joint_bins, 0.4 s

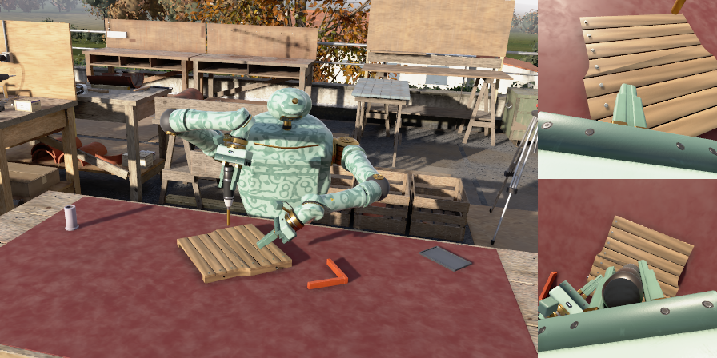R joints 146 38 -102 102 -121 118 -129, 570 -207 266, 33 -19 -93, -50 -86 0, 32. L joints 101 17 -88 79 126 -53 154, 601 -96 77, 0 -77 -64, -100 -1 0, 0. Torso joints 149. Base. Camera 2093 -125 826, -94 3 -33, 2 100 3

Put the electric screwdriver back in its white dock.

128 128 128 128 128 128 128 0 128 128 128 128 128 128 128 0 128 127 112 107
